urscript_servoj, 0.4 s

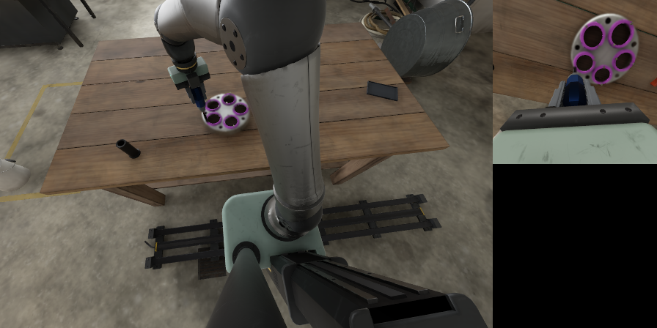R joints -35 20 -6 97 2 63 9, 472 254 183, 0 -1 -100, 34 -94 1, 33. Torso joints 403. Base. Camera -9 142 631, 40 -5 -91, -13 -99 0
servoj([-0.6195, 0.3523, -0.1074, 1.6958, 0.0349, 1.1032, 0.1529])
rq_move(178)
set_torso([0.403])
set_base([0.000, 0.000, 0.0000])

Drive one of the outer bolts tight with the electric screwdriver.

servoj([-0.6110, 0.3517, -0.1076, 1.6590, 0.0378, 1.1420, 0.1447])
rq_move(201)
set_base([0.000, 0.000, -0.0001])
